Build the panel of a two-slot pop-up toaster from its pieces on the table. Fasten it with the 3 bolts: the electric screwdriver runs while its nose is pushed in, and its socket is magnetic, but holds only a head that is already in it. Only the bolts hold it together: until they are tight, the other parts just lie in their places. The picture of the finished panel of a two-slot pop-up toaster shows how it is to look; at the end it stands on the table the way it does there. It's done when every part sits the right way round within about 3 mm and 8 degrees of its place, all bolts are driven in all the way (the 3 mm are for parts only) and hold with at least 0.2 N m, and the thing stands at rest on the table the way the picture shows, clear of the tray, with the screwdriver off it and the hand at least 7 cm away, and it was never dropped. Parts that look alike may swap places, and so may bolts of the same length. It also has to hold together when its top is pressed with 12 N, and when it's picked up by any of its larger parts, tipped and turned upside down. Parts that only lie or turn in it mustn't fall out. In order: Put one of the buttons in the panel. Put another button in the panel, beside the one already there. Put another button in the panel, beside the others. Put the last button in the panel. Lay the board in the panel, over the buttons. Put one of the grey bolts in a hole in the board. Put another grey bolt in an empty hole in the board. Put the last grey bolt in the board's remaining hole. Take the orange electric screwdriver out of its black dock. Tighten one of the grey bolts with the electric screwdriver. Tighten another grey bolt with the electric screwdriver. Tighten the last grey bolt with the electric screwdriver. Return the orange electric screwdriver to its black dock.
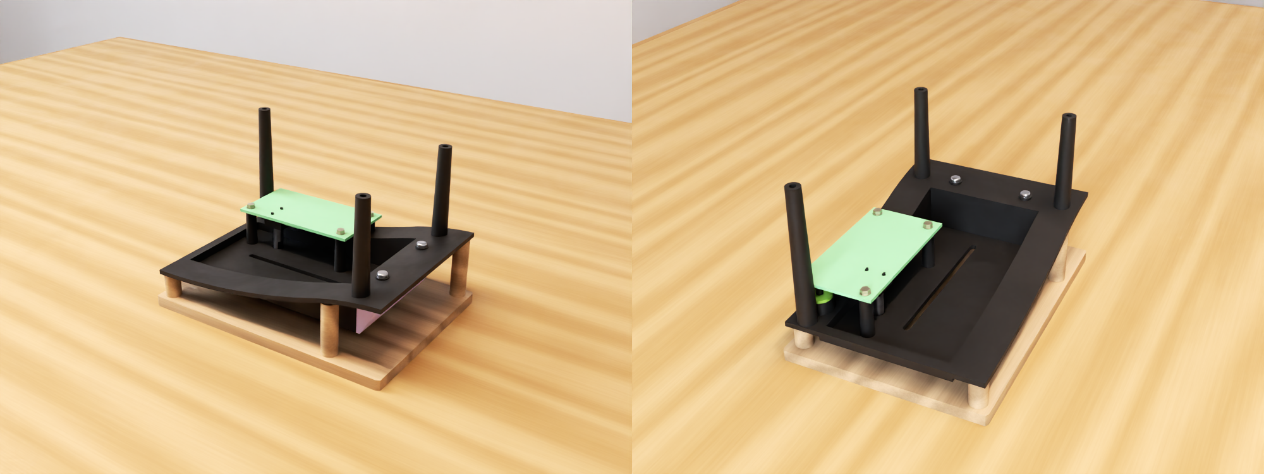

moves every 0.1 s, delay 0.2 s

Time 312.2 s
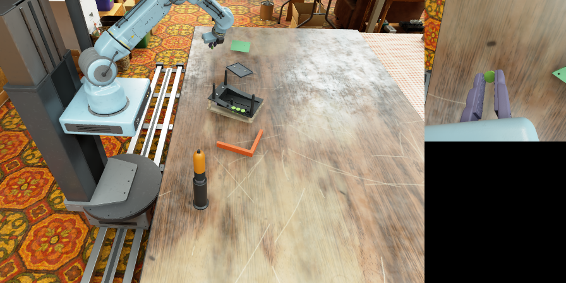C544 R500675616476587544587500549015e463586546

R508470460500470500500
R508473458500469500500
R509474458500468501500
R508474458500468501500
R509476458500468500500
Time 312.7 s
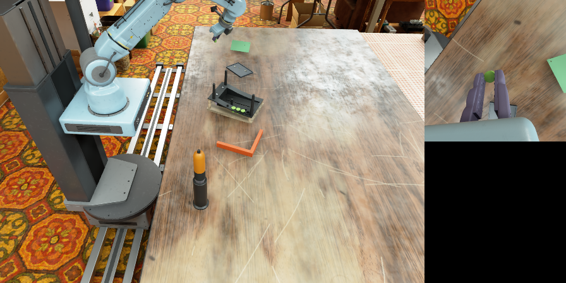C544 R504658596458587527551499586015e467583535

R509479457500468500500
R509483457500468501500
R508486458500467501500
R508491459500468500500
R509495458500468500500
